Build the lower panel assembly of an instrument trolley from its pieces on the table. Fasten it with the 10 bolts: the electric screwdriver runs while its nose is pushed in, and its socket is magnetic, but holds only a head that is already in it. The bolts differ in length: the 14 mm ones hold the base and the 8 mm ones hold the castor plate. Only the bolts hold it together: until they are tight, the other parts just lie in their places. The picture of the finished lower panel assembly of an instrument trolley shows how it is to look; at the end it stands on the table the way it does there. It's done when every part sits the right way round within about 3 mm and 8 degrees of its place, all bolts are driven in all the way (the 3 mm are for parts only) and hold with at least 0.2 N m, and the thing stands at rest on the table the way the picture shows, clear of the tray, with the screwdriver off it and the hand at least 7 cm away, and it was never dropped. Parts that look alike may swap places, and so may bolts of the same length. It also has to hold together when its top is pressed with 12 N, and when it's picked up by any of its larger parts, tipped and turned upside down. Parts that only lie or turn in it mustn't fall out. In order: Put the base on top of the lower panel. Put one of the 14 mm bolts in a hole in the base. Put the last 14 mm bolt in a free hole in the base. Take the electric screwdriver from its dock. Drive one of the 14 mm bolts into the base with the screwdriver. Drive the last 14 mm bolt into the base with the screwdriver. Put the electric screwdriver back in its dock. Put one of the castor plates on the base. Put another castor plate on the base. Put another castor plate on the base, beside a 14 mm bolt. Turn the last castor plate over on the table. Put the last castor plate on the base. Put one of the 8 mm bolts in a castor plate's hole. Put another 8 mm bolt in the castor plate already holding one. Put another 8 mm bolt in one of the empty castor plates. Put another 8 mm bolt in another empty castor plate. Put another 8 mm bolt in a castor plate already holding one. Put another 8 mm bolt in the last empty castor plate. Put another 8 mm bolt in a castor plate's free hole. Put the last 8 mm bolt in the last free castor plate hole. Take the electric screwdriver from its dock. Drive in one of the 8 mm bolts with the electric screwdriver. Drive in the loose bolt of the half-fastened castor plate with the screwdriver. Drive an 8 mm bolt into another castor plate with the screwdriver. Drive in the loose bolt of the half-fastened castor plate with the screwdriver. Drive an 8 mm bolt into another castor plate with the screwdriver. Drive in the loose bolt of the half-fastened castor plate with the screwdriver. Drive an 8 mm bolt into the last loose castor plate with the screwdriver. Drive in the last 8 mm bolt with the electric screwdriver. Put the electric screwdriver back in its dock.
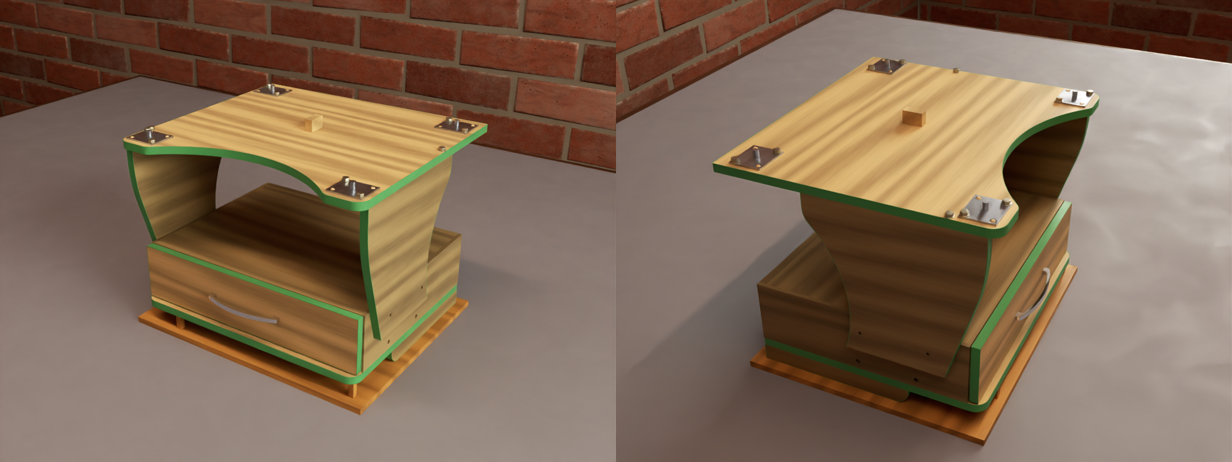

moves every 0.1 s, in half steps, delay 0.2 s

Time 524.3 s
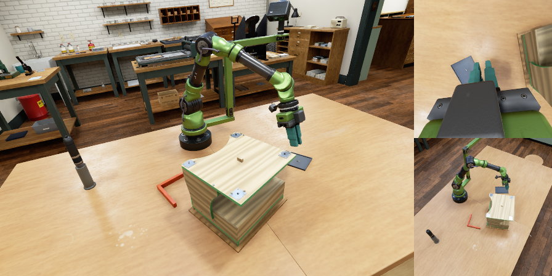C530 R575614423523594475426500433012e500526468

R526540533490448483500
R529544533489452474500
R531546537488456467500
R532548541490462465500
R530544538491468467500
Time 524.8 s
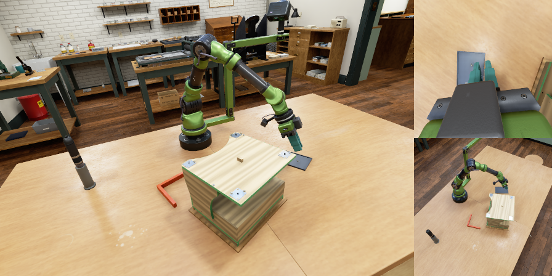C530 R582625431547586483466501406012e497528461

R525538531493476473500
R514530519497486482500
R505524511500492490500
R501516502
R500508500
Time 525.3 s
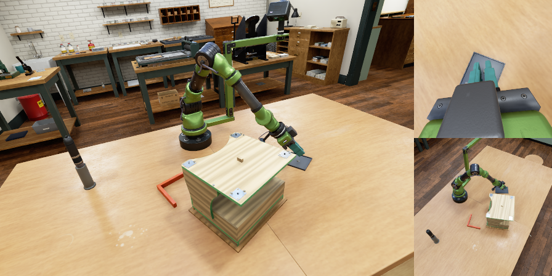C530 R588636439569572492488500401012e500535452

hold
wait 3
R502500499
hold
hold
hold
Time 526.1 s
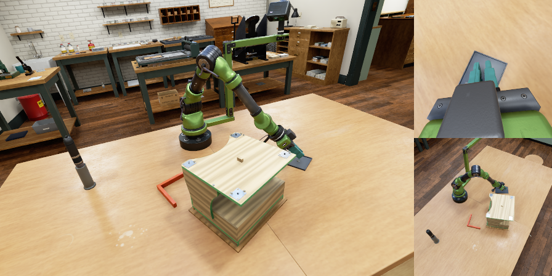C530 R589637439570571493489501401012e501536452

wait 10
R500504500
R500508500
R500512500
R500516500
R500518500
R500516500
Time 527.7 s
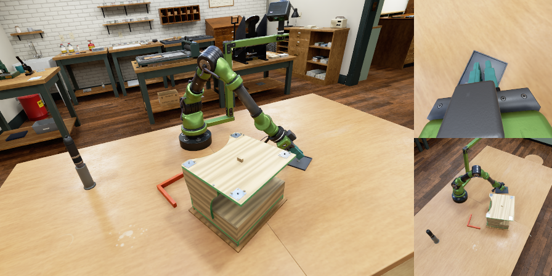C530 R589639439570571493489501401012e502537451

R500514500
R501510502
R501506502
R500504500
hold
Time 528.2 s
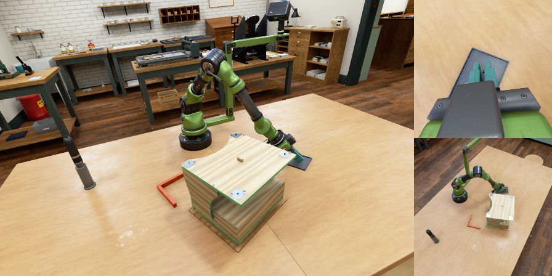C530 R589643440570571493489501401012e505539451

R500502500
R500502500499500498488
hold
hold
hold
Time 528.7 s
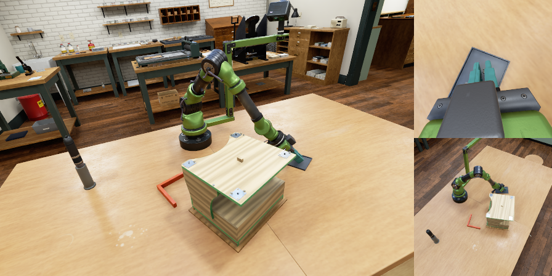C530 R589644440570571492489500401012e505539451

R498500501
hold
hold
hold
hold
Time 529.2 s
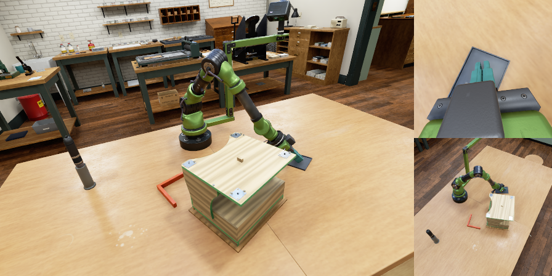C530 R589644440570571492489500401006e505539451

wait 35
R500498500
R500496500
R499486498500502503500
R496474498501506504500
R491456494502514506500
R481438487503524510500
R472422481504532516500
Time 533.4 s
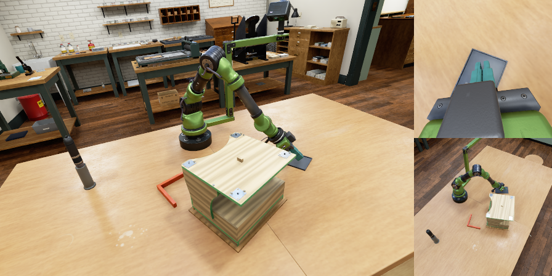C530 R588638439568573489484500401006e503534455

R461414476507538520500
R453410472507542520500
R448410468510544520500
R444414466511544519500
R438422468513544518500
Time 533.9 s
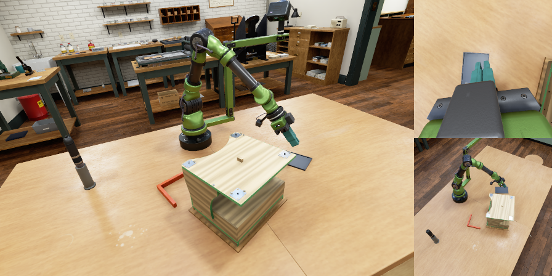C530 R577615432548584473450501413006e494520477

R433428465513544518500
R428434461514544517500
R421442458516544516500
R414452456518544514500
R409460455519544513500
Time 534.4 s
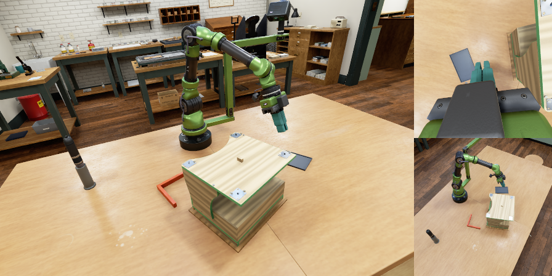C530 R558596423523593471420501440006e486517485

R404464456520544510500
R404470456520544508500
R407476453520544508500
R407486453522544506500
R406494454522544504500
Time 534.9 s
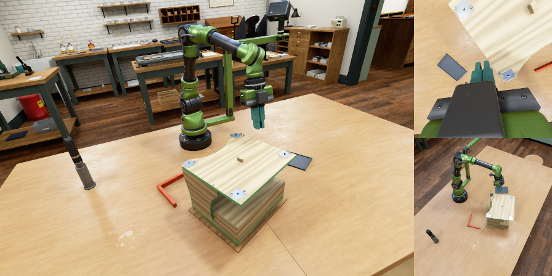C530 R533586411505599484402501478006e484517482

R404498456521544502500
R404498456520542500500
R407502456520542498500e487516448
R411508455522544496500
R411512455521544495500
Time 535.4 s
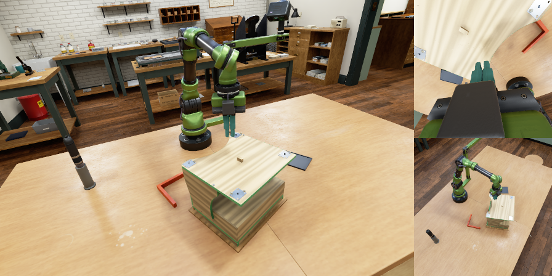C530 R507585399502600503402501519006e483520471

R411514455520542493500
R414514456519542492500
R416514455517542490500
R425516458515538490500
R439516467511530492500
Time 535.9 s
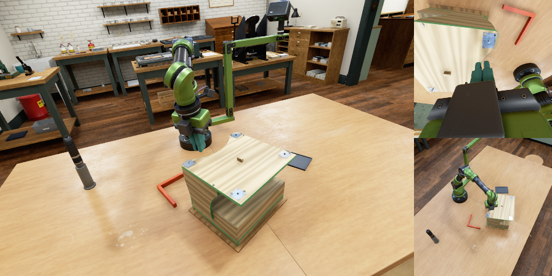C530 R484588387514597520417500556006e477529453

R458516479508520494500
R476516487503512498500
R491514494
R499508498500502500500
R500506500
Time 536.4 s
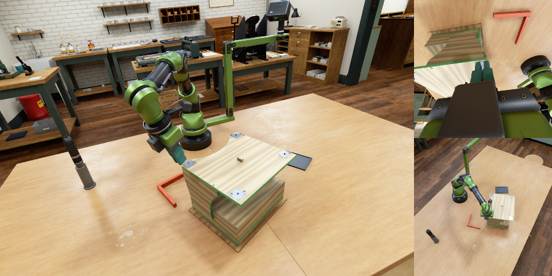C530 R474593381522595523428500570006e472535446

hold
hold
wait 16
R500504503
R500510503
R498512501
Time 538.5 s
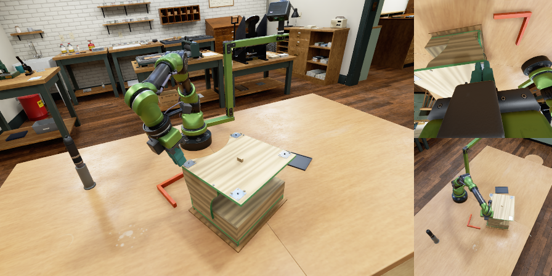C530 R474593381522595523429500570006e472535446

R498512501
R498508501
R500504500
R500504500
hold
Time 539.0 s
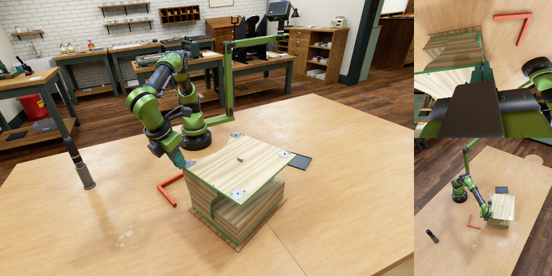C530 R473596382522595523429500570006e472535446

hold
R502500499
hold
R502502499
R503502500
hold
R501502502
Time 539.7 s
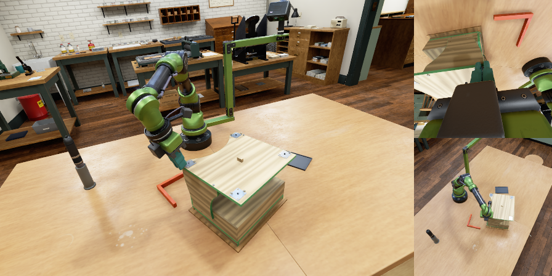C530 R474597382522595523429500570006e472535446

R500502503
hold
R498500501
hold
R499500498
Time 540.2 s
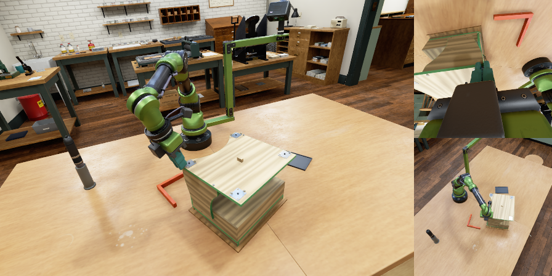C530 R474597382522595523429500570006e472535446

R500502497
hold
hold
R500502500
hold
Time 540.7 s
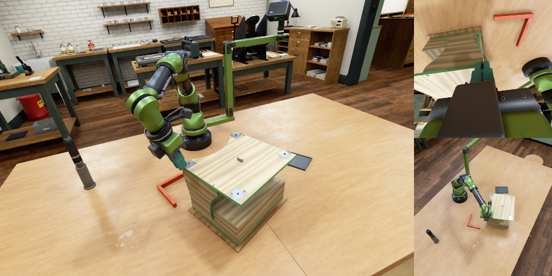C530 R474597382522595523429500570006e472535446

hold
hold
hold
hold
hold
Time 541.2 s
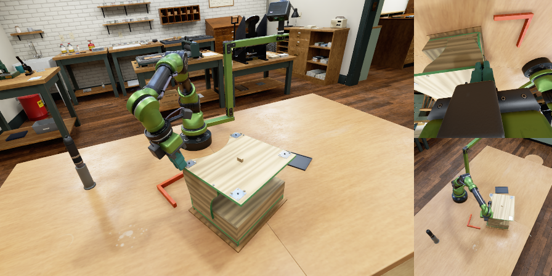C530 R474597382522595523429500570006e472535446

hold
hold
R500500500500500500515
R500500500500500500506
hold
